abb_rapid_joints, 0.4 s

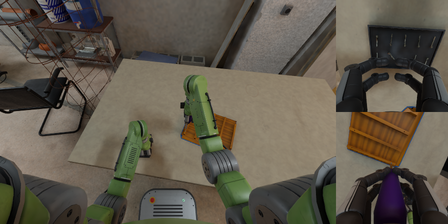R joints -12 -8 61 58 118 148 -49, 502 -115 940, -1 -2 -100, -100 1 1, 1, tips 20 -9 144, 18 8 145, -18 13 145, -18 -17 146. L joints -11 -17 24 91 142 120 -28, 390 121 779, 0 -6 -100, 100 2 0, 11, tips 18 14 131, 18 -14 131, -18 -14 131, -18 14 130. Torso joints 761. Base. Head 0 56. Camera 104 0 1595, 56 0 -83, 0 -100 0
T_ROB_R: MoveAbsJ [-11.8,-7.5,61.3,58.4,118.1,148.5,-48.9], vmax, fine, tool0;
T_ROB_R: g_MoveTo 1.3;
T_ROB_R: Set_thumb [20.0,-9.2,144.2];
T_ROB_R: Set_index [18.4,8.1,144.9];
T_ROB_R: Set_middle [-18.4,12.7,145.5];
T_ROB_R: Set_ring [-18.4,-17.5,146.0];
T_ROB_L: MoveAbsJ [-11.4,-16.9,23.6,91.4,142.3,120.2,-27.9], vmax, fine, tool0;
T_ROB_L: g_MoveTo 11.3;
T_ROB_L: Set_thumb [18.5,13.6,130.7];
T_ROB_L: Set_index [18.4,-13.8,130.6];
T_ROB_L: Set_middle [-18.4,-13.6,130.8];
T_ROB_L: Set_ring [-18.4,13.5,130.4];
Set_torso [760.8];
Set_base [0.0,0.0,0.0];
Set_head [0.0,56.0];

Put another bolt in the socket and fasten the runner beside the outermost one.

T_ROB_R: MoveAbsJ [-11.9,-7.6,61.6,58.3,117.9,148.7,-49.1], vmax, fine, tool0;
T_ROB_R: g_MoveTo 0.3;
T_ROB_R: Set_thumb [18.4,4.1,137.0];
T_ROB_R: Set_index [18.4,-15.2,131.7];
T_ROB_R: Set_middle [-18.4,-12.3,132.3];
T_ROB_R: Set_ring [-18.4,10.1,132.9];
T_ROB_L: MoveAbsJ [-11.3,-16.0,21.6,90.0,144.5,116.4,-26.1], vmax, fine, tool0;
T_ROB_L: g_MoveTo 11.1;
T_ROB_L: Set_index [18.4,-13.8,130.5];
T_ROB_L: Set_middle [-18.4,-14.1,131.0];
T_ROB_L: Set_ring [-18.4,13.3,131.1];
Set_base [-0.2,-0.1,0.0];
